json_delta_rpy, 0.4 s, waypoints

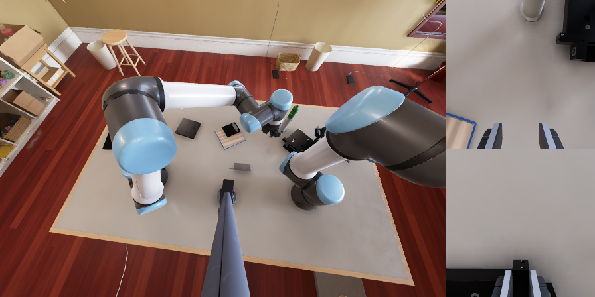R 389 -516 50, 1 -1 -100, -69 -73 0, 15. L 341 -181 158, 13 -10 -99, -62 -78 0, 36. Camera -100 7 842, 42 5 -91, 12 -99 0

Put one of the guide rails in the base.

{"right": {"position": {"x": -22.6, "y": 39.8, "z": 0.8}, "rotation": {"roll": 0.5, "pitch": 0.8, "yaw": -4.9}, "grip": 0.00}, "left": {"position": {"x": -13.8, "y": -86.8, "z": -41.0}, "rotation": {"roll": -2.1, "pitch": -2.0, "yaw": -9.5}}}
